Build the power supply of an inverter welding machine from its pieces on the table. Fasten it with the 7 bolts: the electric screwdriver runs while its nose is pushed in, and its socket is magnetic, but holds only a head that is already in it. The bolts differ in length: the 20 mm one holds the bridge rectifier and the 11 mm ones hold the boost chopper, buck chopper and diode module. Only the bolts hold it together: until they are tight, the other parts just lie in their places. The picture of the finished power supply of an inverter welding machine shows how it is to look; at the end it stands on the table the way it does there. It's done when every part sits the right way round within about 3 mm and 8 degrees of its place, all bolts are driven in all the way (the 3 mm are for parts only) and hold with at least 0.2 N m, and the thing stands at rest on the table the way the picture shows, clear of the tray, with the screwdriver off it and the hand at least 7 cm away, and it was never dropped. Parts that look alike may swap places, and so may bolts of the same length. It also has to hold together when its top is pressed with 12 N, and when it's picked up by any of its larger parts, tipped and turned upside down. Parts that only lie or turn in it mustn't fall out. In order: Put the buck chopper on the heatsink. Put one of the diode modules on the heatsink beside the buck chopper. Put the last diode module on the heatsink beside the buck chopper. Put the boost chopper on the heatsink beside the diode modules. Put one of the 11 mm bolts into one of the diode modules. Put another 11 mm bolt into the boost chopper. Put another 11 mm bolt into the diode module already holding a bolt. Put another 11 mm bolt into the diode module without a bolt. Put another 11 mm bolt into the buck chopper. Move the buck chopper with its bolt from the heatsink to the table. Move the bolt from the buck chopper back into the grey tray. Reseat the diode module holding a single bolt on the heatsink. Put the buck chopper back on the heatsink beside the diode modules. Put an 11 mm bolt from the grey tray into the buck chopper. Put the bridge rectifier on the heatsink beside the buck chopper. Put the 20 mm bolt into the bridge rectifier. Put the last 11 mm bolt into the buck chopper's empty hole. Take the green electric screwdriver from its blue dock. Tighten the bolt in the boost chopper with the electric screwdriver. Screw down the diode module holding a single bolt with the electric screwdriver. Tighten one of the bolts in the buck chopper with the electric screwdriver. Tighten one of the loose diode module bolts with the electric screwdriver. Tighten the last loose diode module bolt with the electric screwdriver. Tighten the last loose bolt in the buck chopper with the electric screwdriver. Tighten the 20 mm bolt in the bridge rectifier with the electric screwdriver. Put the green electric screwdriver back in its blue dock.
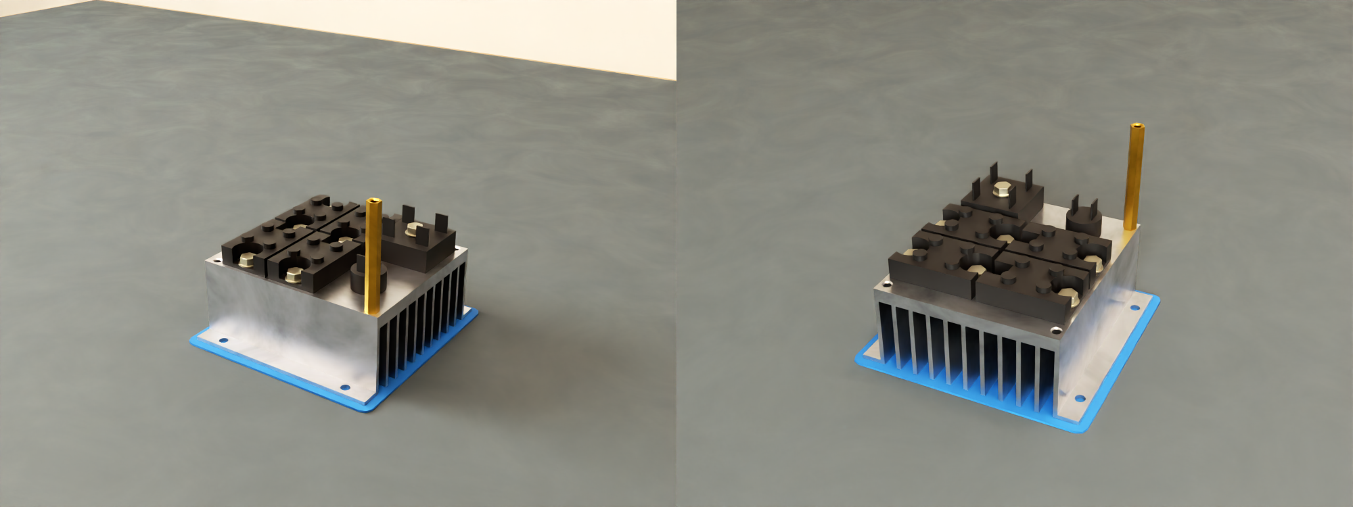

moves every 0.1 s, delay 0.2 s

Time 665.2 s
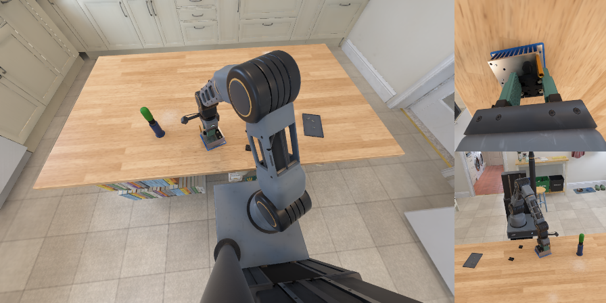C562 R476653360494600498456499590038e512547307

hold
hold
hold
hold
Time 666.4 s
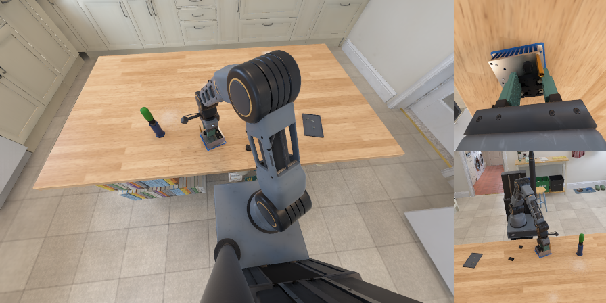C562 R476653360494600498456499590038e512547307

R500501500
hold
hold
hold
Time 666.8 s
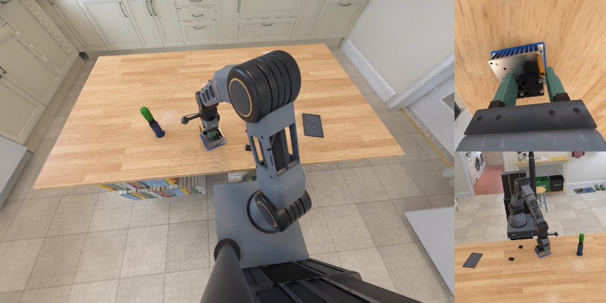C562 R476653360494600498456499590056e513547307

hold
hold
hold
hold
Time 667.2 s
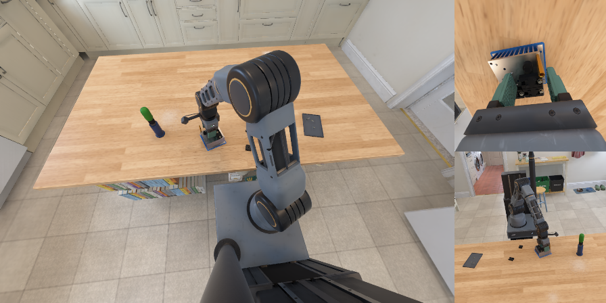C562 R476653360494600498456499590056e512547307

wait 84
R500499500
R500497500
R500495500
R502492501500499500500
R507489502500498500489
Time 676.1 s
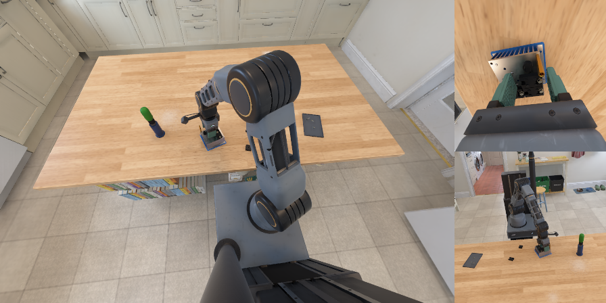C562 R476653360494600498456499590056e513547307

R516485504501495500500
R524484506502491500500
R535485509503487500500
R543489510503485499500
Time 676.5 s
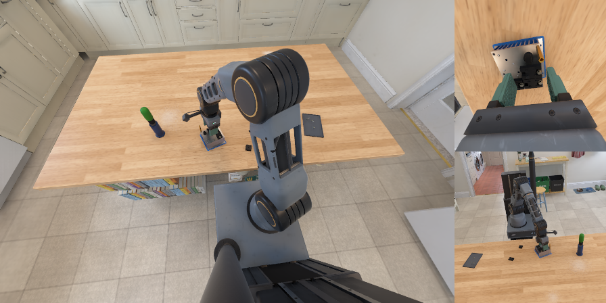C562 R479648361494600499452498588056e515545305

R547492512502484498500
R548495513502484498500
R549498513502484498500
R550500513501484498500
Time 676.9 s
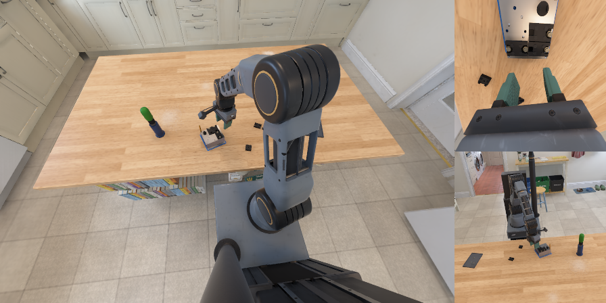C562 R496643365494600502435495576045e523541302

R551503513500483497500
R551507512500483497500
R547512509500484497500
R540515508499486498500
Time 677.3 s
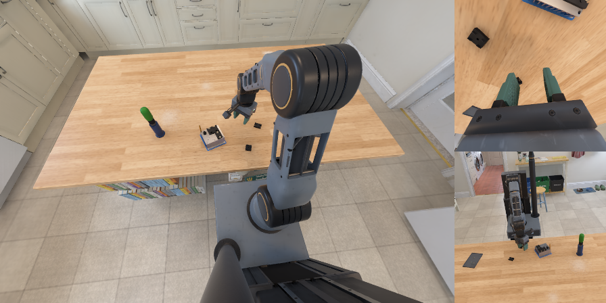C562 R517643371496600502419496558045e530541303

R530516507499489498500
R522515506499492499500
R512511503500495499500
R505507501
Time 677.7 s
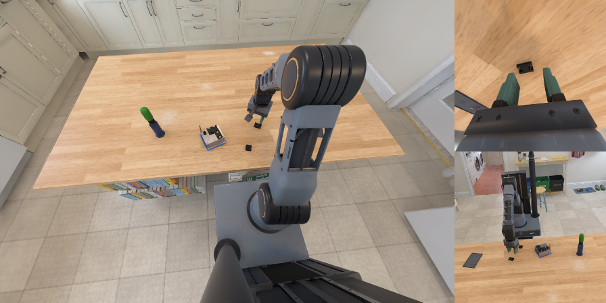C562 R534648374499600501408498540045e535544309

R501503500
R500501501500500500500
hold
R500500500
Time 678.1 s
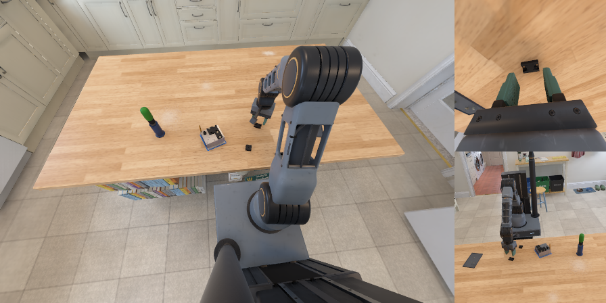C562 R538652375499600501407499536045e537545311

hold
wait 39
R500502500
R499505500500500500485
R499510500
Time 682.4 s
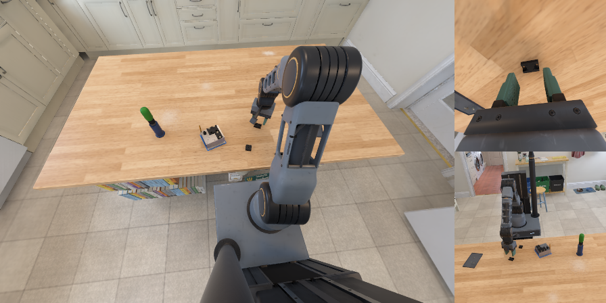C562 R538652375499600501407499535045e537545312

R500514499
R501515499
R501514500
R500512500
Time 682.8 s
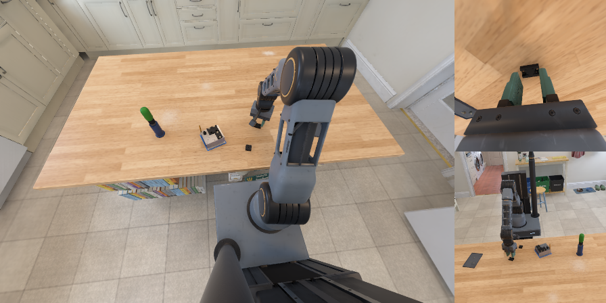C562 R538657375499600501407499535030e537547314

R500509500
R500506499
R500505499
R500503500
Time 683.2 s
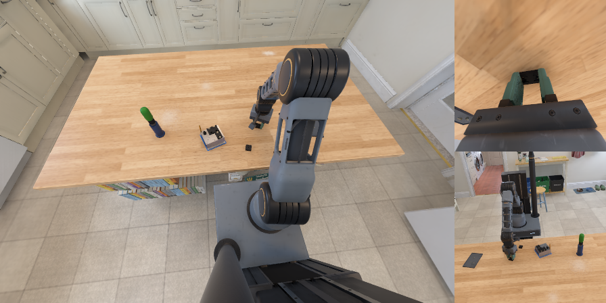C562 R538661375499600501407499536030e537549317

R500502500
R500501500500500500470
hold
hold
hold
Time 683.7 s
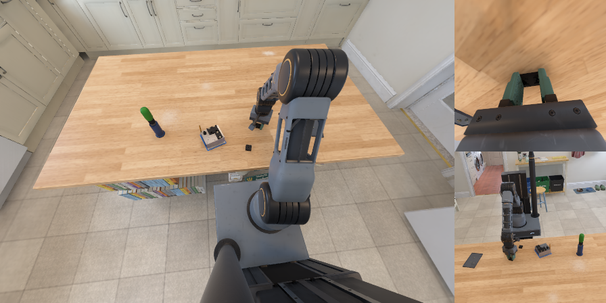C562 R538662375499600501407499536030e537550318

hold
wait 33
R500500500
R500497500
R499491500500501500500
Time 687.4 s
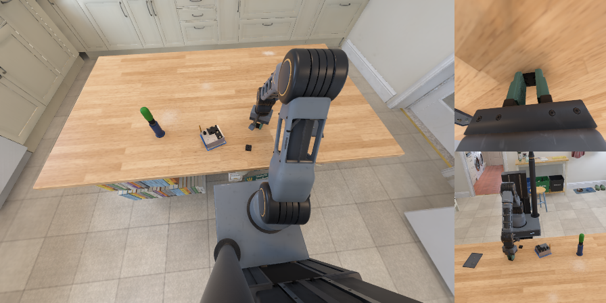C562 R538662375500600501407499535021e537550317

R496484499500503500500
R490477497501506500500
R484470494503510500500
R477467490504514501500
